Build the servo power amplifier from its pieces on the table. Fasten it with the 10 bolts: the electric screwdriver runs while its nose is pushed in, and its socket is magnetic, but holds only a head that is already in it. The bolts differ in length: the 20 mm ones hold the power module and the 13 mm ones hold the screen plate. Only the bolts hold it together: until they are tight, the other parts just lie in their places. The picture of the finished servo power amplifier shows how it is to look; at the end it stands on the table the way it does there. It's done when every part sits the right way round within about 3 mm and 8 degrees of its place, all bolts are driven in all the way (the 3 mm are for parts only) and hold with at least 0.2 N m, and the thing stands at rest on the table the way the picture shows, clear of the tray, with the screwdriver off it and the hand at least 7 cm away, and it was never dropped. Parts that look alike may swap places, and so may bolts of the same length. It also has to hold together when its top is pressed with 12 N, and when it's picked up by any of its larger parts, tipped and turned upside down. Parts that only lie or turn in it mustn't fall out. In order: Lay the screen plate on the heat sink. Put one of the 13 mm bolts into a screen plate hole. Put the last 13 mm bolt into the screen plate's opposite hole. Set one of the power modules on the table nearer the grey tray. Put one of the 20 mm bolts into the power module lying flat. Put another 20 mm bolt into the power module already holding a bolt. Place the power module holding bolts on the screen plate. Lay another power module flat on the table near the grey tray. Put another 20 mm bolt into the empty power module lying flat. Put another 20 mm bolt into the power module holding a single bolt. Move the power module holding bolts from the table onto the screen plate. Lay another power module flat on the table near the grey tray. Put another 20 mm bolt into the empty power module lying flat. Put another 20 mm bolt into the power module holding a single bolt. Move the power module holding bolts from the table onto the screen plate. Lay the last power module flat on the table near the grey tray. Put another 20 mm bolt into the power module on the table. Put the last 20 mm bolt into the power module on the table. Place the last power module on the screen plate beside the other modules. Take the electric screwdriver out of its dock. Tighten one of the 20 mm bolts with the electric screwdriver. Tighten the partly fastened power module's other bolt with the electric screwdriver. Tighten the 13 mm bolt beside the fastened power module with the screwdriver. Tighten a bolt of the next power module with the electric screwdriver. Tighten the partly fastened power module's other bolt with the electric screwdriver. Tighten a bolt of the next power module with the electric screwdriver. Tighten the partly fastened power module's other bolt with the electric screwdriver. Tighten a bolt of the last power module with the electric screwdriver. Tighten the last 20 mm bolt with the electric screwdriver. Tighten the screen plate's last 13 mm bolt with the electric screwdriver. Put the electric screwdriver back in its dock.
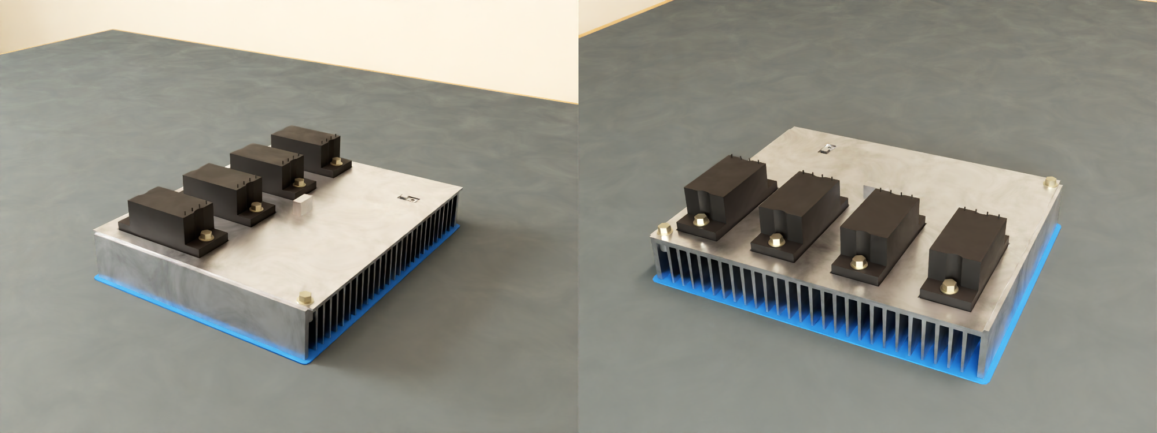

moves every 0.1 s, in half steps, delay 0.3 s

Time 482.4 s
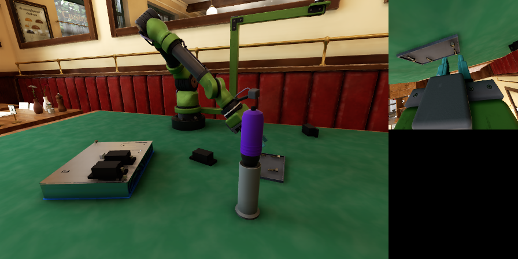C519 R549562389564574479545486588025e462468430

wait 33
R500502500500500500491
R502506502
R504512504500498500500
R502518504500496498500
R502522502500496498500
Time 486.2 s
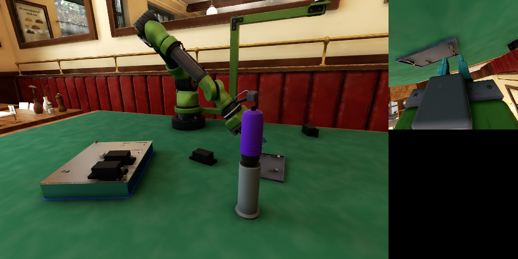C519 R549563390565574480545484588025e460470429

R502518502
R502512500
R500508500
R500506500
hold
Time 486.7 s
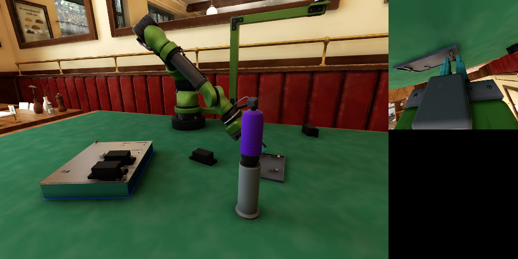C519 R550567391566573482543484589016e460473426

hold
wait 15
R500502500500500500485
hold
hold
hold
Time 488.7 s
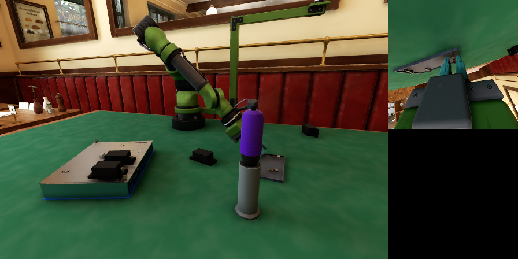C519 R550569391566573482543484589016e460474425

hold
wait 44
R500498500
R500496500
R500490500
R500484502
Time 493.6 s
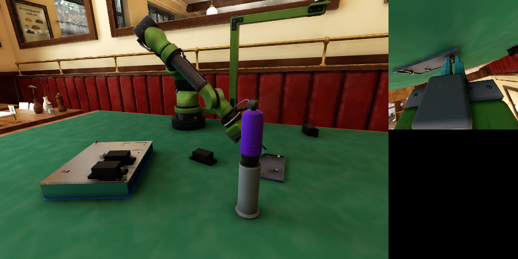C519 R550569391566573482543484589011e460474425

R494476500502500506500
R486470495503502514500
R477470492508502527500
R463474487513504539500
R453478484516506547500e567450534
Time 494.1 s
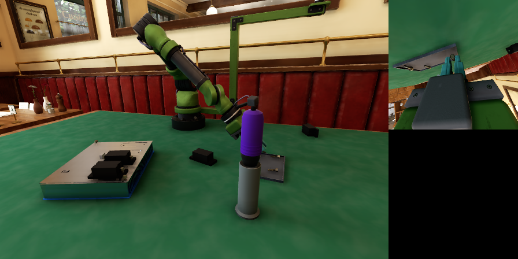C519 R550565391564574482543485589011e461471428

R447482484518506552500
R441486485522506556500
R439486485524506556500
R439488487526506556500
R439490489528504554500
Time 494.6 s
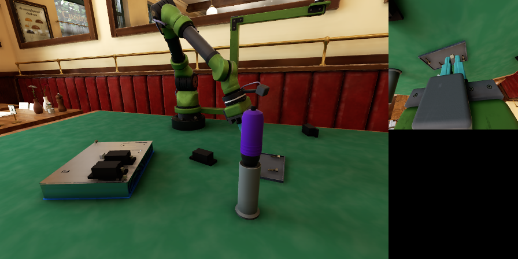C519 R539559387532594490551492586011e476458436

R439492487530504553500
R439494487532506553500
R445496487532506549500e548560448
R453498488531504541500
R465500491523504532500
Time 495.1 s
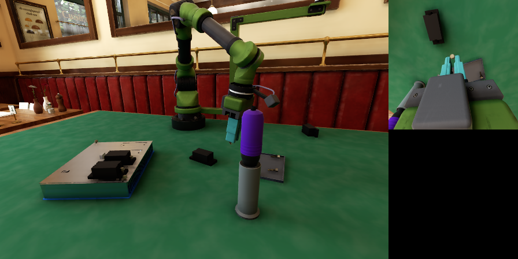C519 R523555383482597514558499582011e491462430

R478500496516502521500
R486500499509500513500
hold
hold
R500502500
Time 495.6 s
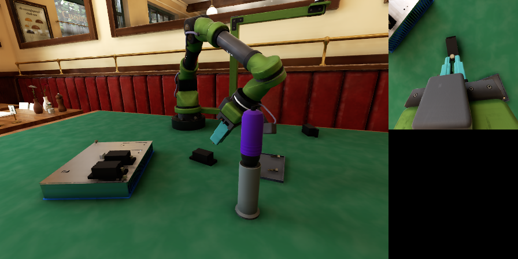C519 R512554381453580537562500579011e502475420

hold
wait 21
R500504500
R500512500
R502524500
R502536500
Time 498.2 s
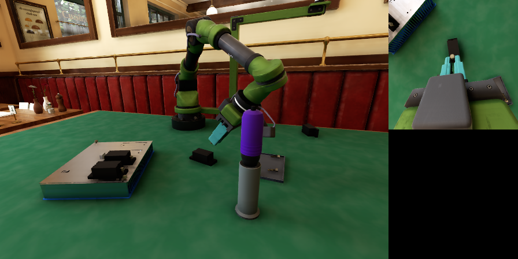C519 R511554381451578538561501579011e503476420

R504542500
R504542500
R502534500
R500524500
R500516500
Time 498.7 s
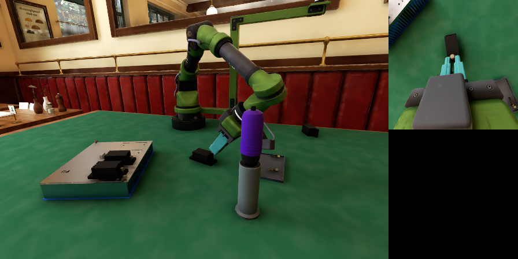C519 R511562381451578538561501579011e503480418

R500508500
hold
R500500500
hold
hold
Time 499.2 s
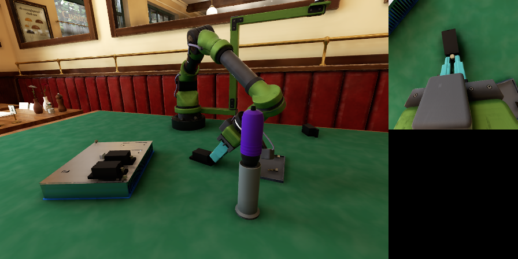C519 R511567381451578538561501579011e504483416

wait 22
R500502500
R500504502
R500506502
R500506500
R500506498
hold
R502502500
R500502500
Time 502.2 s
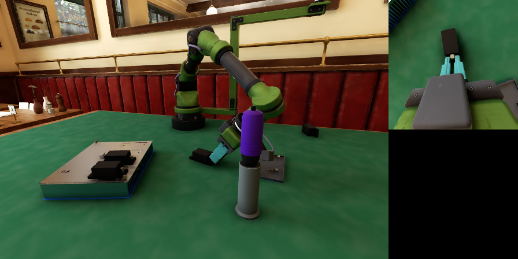C519 R511569381451578538561501579011e504483416

hold
R500500500
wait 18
R500502500
hold
R500504500
R500504500500502500514
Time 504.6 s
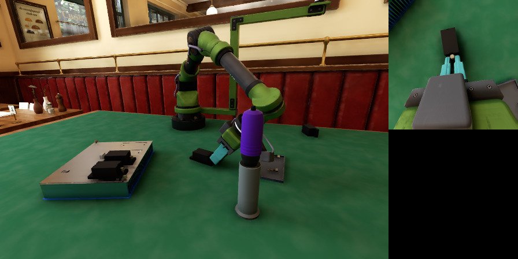C519 R511569381451578538561501579011e504484416

R500502500500502500508
hold
hold
hold
hold
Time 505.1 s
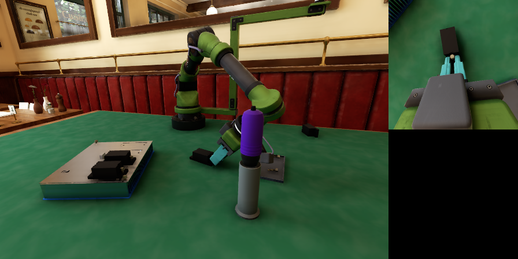C519 R511570381451578538562501578011e504484415

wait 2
R500496500
R500488500
R502480498
R508472497504494496500
R512468497506488495505
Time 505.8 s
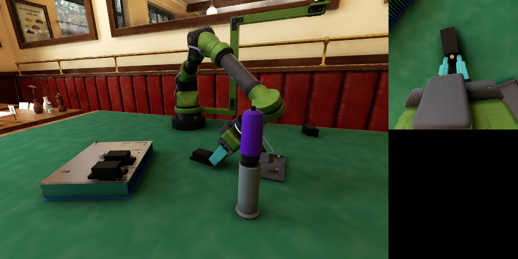C519 R511570381451578538562501578019e504484415

R516472499513476489500
R520478500521466484500
R524484500526458480500e502504498
R526490502528452478500
R526492504530450476500
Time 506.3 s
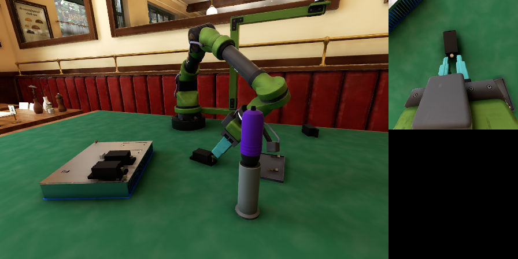C519 R514563380451579537554493584019e505481417

R528494504532448477500
R528496504532448477500
R528496504532448477500
R528496504532450477500
R528496502532450477500
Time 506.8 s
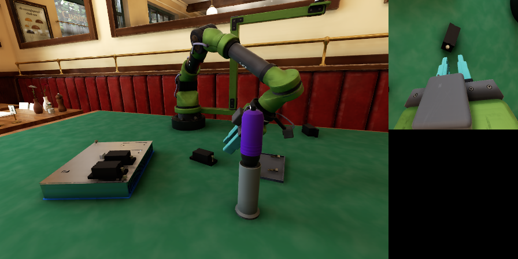C519 R521559381451579537509462592024e507483417

R526498502532448477500
R526498504530448476500
R530498504530450476500
R530500504532450477500
R528502504532448477500
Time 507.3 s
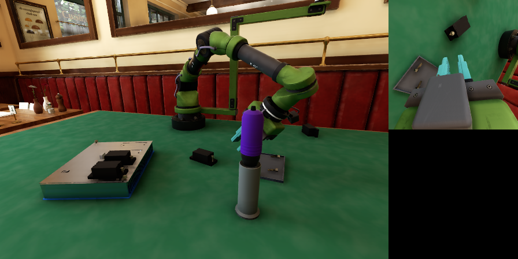C519 R529558382450578537457440568024e512485417

R528500504532448477500
R530500502532450477500
R530502504534450477500e518522497
R528504504532448479500
R530504504532448479500
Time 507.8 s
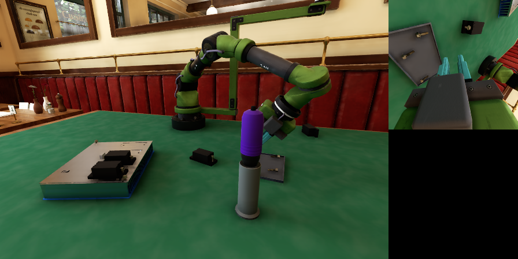C519 R536558383450579536422441519024e517488418

R530504506532450477500
R527506508534450477500
R527506508534450477500
R527506508532448477500
R529506508532448479500
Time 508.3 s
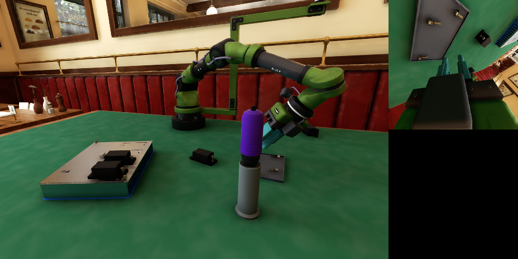C519 R545559384449578536415462463024e522494418

R534508507532450479500
R532510503530454480500
R530508498528460482500
R522506498521470488500
R514506499513480491500
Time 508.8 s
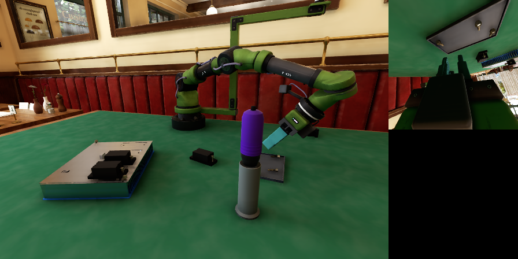C519 R553561387448578536440496420024e530500421

hold
hold
R500500500
hold
hold
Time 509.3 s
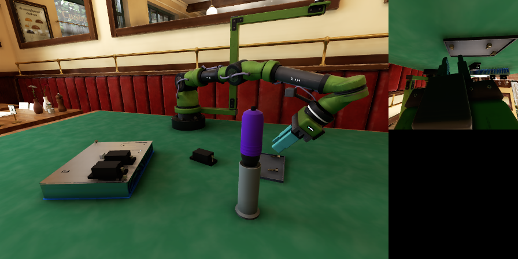C519 R558562387447577536461515409024e536509423

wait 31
R500500500500498500492
R500506500500500500500
R500512502
R500520506
R502524506500502500500
R500520502
R498514500
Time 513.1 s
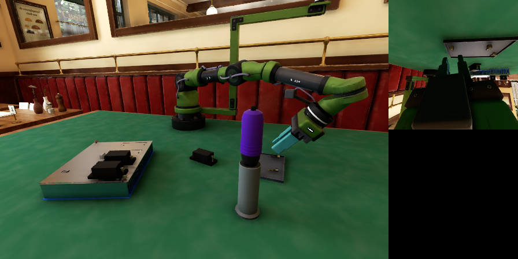C519 R558564387447577536461515409024e536509423

R500510500
R500508500
hold
hold
hold
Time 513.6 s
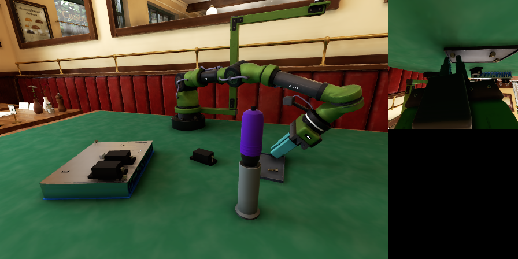C519 R558568388448577536460515410016e535510422

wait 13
R500502498
R502502498
hold
hold
R500500500500500500484
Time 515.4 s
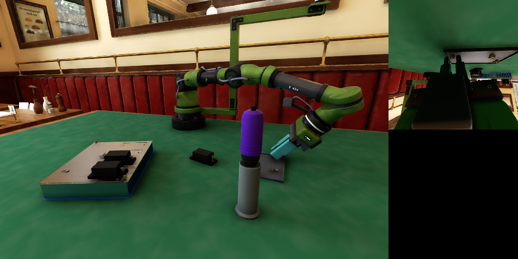C519 R558569387448577536460515410016e535511422

hold
hold
hold
hold
hold
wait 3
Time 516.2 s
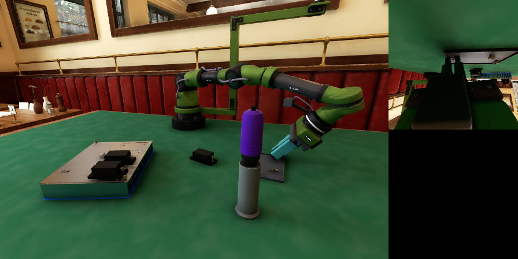C519 R558569387448577536460515410011e535511422

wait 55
R500498500
R500496500
R500488498
R498480498
R488472499498502496500
R474466500497504490500e438416475
R460466503495506482500
R450470504492510473500
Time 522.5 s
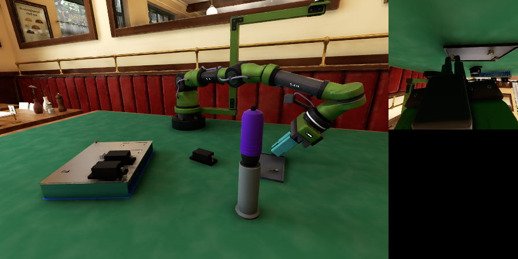C519 R558566387448577536460515410011e536510423

R439474505490512469500
R427476508487512463500
R419480509483514459500
R419484511479516456500
R419488511477516456500
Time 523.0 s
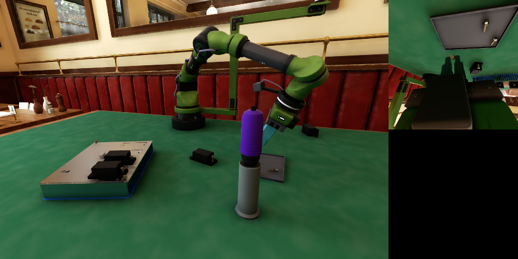C519 R544558388470589533457518412011e509485416

R419488509473516458500
R419488507469516457500
R417490509465516457500e409450613
R417494509463516459500e434454623
R417498511459518461500e438472615
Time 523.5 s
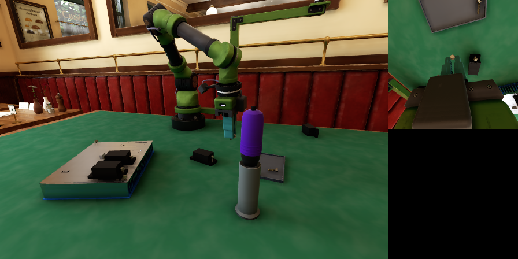C519 R522554391513598513452517414011e468465430

R423500512459518465500e429498605
R435504509462516473500
R450506504470514479500
R466506503479510486500
R480504502487506491500
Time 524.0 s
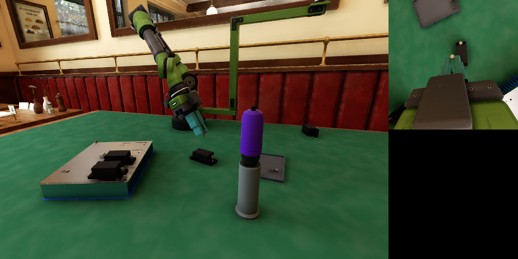C519 R501553394546585474443506418011e447456461

R490502501
hold
hold
hold
hold
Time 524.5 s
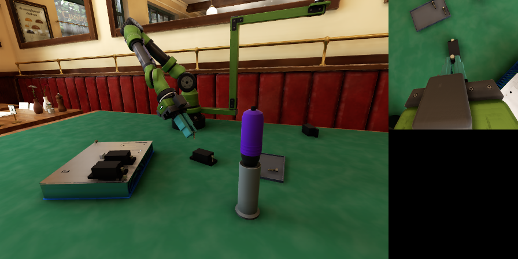C519 R494554395552575459439500421011e433464472

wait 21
R500502500
R500508498
R500516498
R498528498
R498540498
R498542498
R498538498
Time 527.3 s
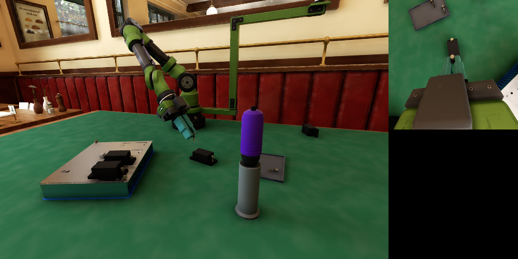C519 R494556394552575459439500421011e433465471

R498528498
R500518500
R500512500
hold
R500502500
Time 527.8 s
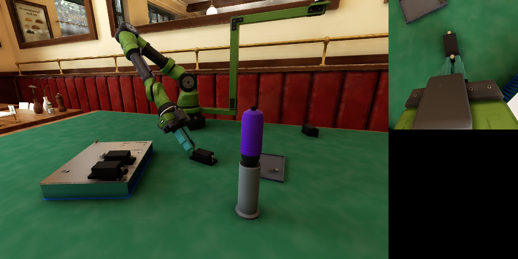C519 R494566394552575459439500421011e430470463

hold
hold
R500500500500498500500
hold
hold
hold
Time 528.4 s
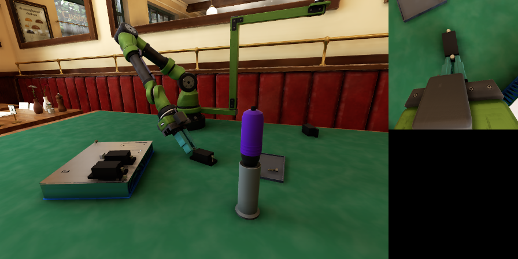C519 R494567394552575459439500421011e430471462

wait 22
R502500502
hold
R500502502
R500504502
R500506500
R500506500
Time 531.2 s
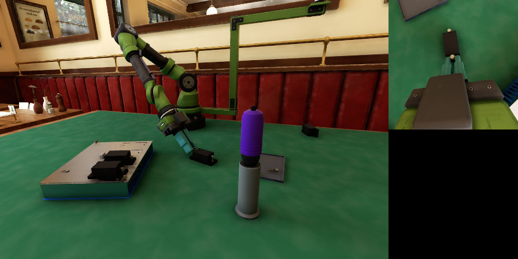C519 R494567394552575460439500421011e430471462

R500506500
hold
hold
hold
hold
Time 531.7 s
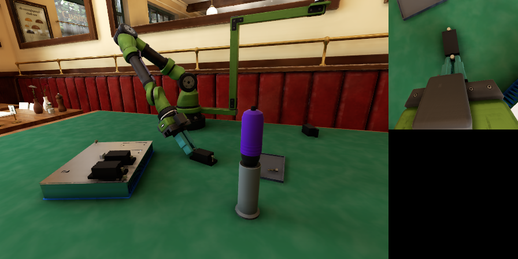C519 R494569394553575460439500421011e429472461

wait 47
R500502502
R500504502
R502506500500500500515
R502504500500500500508
hold
hold
hold
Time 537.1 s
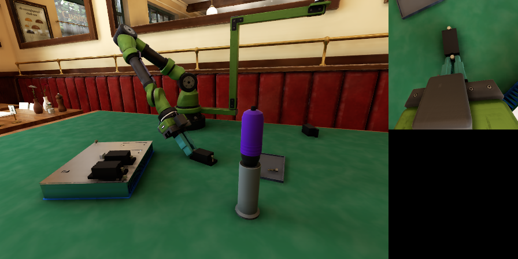C519 R494570394553575460439500421011e429472461

hold
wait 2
R500498500
R500490500
R498484500
R500478500502500502500
